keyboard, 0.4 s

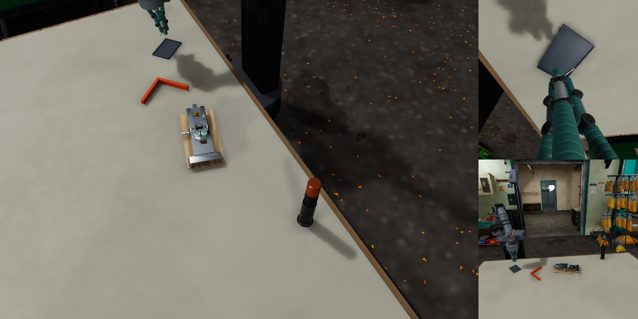R -310 922 1308, 11 98 15, -61 19 -77, 9. Base. Camera 1025, -1 81 59, 100 2 0

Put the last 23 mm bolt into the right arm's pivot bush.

> x9 B 0 33 0.0
